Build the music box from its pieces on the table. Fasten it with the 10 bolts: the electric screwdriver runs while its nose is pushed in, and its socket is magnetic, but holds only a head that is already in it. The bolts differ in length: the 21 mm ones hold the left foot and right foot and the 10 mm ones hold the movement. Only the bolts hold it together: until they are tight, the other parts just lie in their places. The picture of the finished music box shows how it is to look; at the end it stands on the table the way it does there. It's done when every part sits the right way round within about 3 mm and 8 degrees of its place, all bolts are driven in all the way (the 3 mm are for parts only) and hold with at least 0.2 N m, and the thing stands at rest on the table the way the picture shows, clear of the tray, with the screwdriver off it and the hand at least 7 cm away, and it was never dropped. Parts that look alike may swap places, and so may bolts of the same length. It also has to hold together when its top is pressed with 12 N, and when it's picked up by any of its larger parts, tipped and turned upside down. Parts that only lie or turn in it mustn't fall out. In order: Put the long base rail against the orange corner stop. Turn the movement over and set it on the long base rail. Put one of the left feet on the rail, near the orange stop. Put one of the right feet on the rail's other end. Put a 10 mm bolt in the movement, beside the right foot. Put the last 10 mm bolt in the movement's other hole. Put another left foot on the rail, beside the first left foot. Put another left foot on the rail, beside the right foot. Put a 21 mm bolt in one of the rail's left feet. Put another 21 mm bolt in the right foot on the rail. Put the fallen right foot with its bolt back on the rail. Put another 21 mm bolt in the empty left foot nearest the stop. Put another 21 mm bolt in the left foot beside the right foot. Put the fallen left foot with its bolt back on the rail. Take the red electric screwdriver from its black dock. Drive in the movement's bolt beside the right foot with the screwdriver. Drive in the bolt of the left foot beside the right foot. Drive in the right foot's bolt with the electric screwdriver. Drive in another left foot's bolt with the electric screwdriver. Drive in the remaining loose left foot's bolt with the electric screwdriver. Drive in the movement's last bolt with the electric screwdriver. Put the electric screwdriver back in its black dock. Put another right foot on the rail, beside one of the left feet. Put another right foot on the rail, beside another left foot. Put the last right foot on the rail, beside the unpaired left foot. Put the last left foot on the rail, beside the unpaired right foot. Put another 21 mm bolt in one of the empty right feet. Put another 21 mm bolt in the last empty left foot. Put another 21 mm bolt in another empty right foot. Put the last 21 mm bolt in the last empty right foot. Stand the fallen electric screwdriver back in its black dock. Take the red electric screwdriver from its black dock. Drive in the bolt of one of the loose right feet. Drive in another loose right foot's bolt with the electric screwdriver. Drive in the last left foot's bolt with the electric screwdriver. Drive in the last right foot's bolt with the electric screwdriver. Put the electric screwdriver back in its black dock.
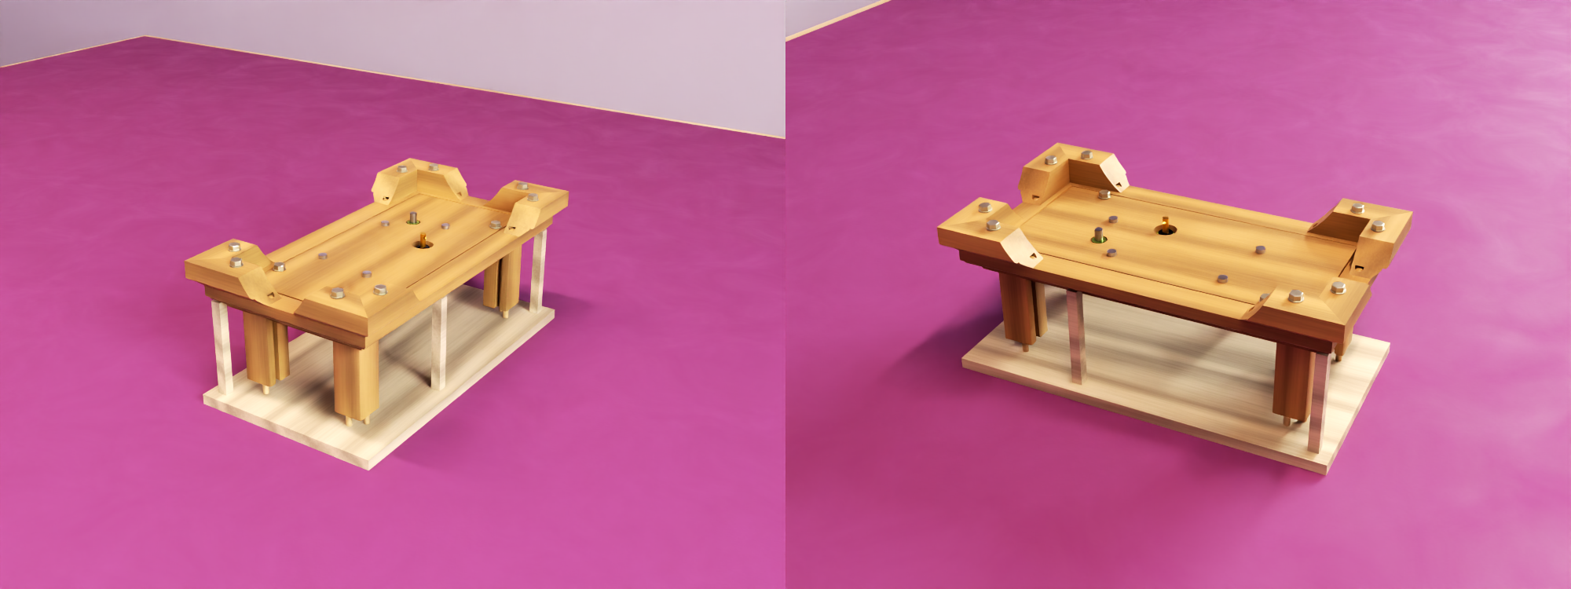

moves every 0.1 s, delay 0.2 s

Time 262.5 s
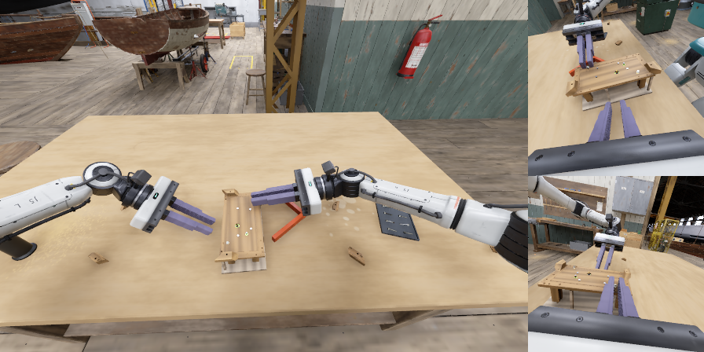C543 R489601332402520498497499600010e601565279 L461613318577564496494501400020e371556258

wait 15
L499497500
R499498500 L498491500
R500494500 L496481500
R502489499500500499500 L493470499501501501500
R506485497499501497520 L488468498501502503522
R512483494498502494500 L480474497502502506500
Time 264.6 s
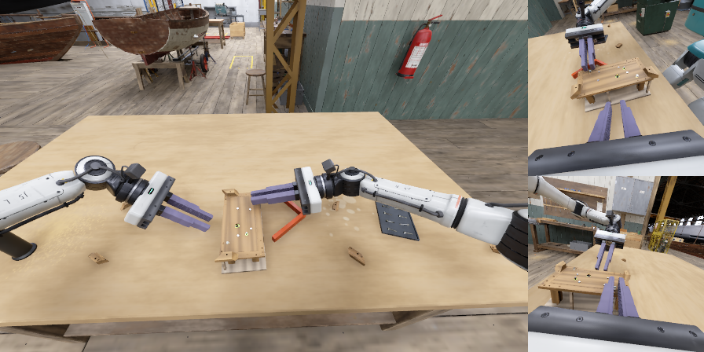C543 R490598332402521498497499600010e602563279 L459605318576565496493502400020e370553256

R519485491497504490500 L471486494504503509500
R526490487496505487500 L463498491505505512500
R530494485496506485500 L458506489505506514500
R532495484496506484500 L456510489505507515500
R532495484495506484500 L456511488505507516500
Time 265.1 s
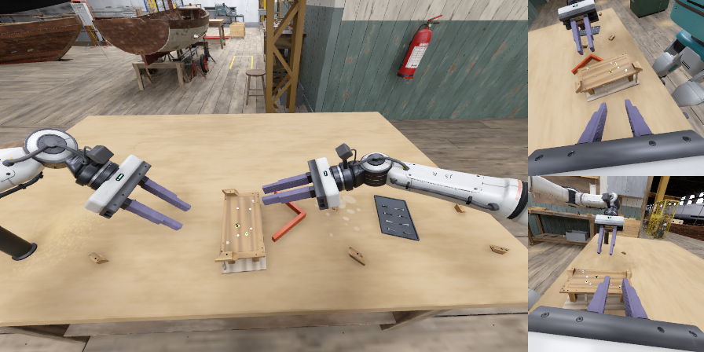C543 R501592326408540504506505600030e614547273 L442599314563578497485507401042e365546250

R532496484495507484500e516463480 L456512488505507517500
R533496483496507484500 L456511488505507516500e494492485
R533495484496507484500e512472477 L456510488504508516500
R533496484495508484500 L455510488503508516500
R533492484496509484500 L454508490503508516500
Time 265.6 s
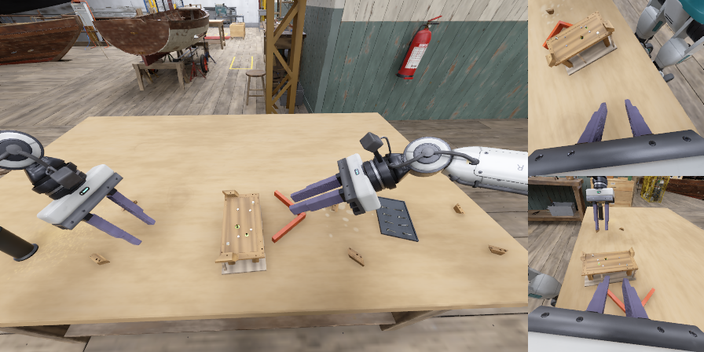C544 R521591319425565512523508597030e625532262 L420608310536593498469510406042e363545244

R534494483497509484500 L455509489502508517500
R534495484497508484500 L456510489502508516500
R534495485497508485500 L460510490502507514500
R532494485497508486500e505494485 L468512492501505512500
R527495487498507488500 L480512495500503508500
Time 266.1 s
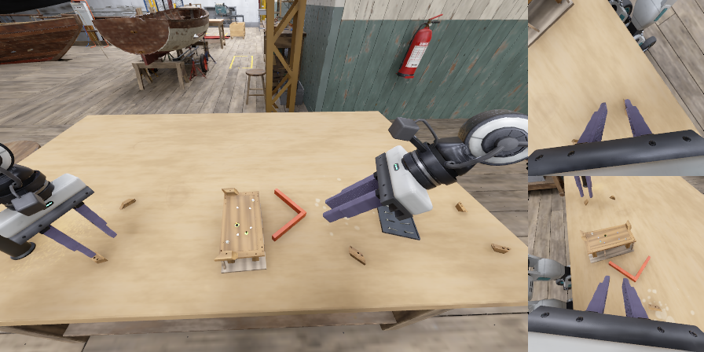C543 R536584308449584519540504591030e628523248 L393609302508600500453504412042e359539233

R519497491498505491500 L490511498500502504500
R511499495498503494500 L496508500
R505499498
R501500499500500499500
R500500500
